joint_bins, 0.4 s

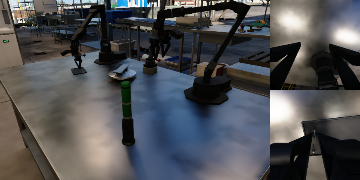R joints 8 0 134 0 46 26, 332 -431 16, 0 0 -100, 31 95 0, 12. L joints 62 -22 119 0 82 -18, 177 256 189, 1 -1 -100, -98 -17 -1, 64. Camera 915 945 438, -58 -71 -40, -77 64 -3

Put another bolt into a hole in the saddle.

128 128 128 129 127 128 0 128 128 128 128 128 128 247
